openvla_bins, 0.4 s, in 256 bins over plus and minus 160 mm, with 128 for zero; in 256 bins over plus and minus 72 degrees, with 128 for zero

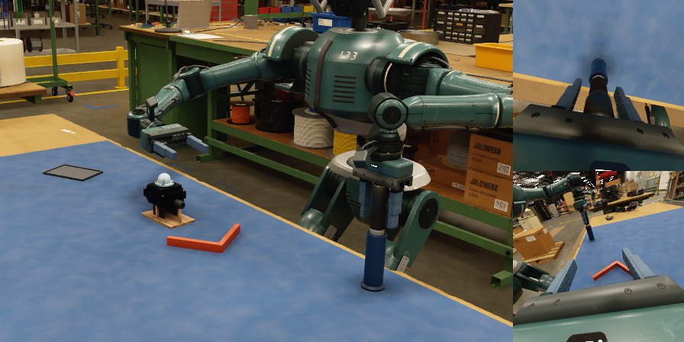R -162 -47 1604, 67 36 -65, -73 18 -66, 84. L 238 88 1313, -2 96 29, -62 -24 75, 60. Base. Camera 1377, 2 -95 -30

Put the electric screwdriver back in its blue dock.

128 128 128 128 128 128 194 130 91 116 128 128 128 139 128 128 128
